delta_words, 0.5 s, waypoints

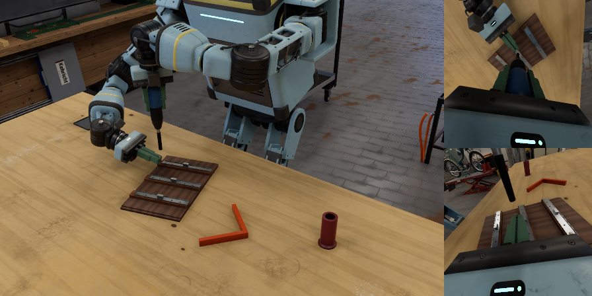R -226 754 1257, 88 26 -39, -41 1 -91, 2. L -211 570 1252, 0 100 0, 96 0 28, 35. Base. Camera 836, -2 50 87, 100 3 0

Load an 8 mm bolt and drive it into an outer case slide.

R right 11 up 4 near 15 tipnear 1 tipright 2 close 2 L left 1 up 2 ccw 1 close 35 B500500500
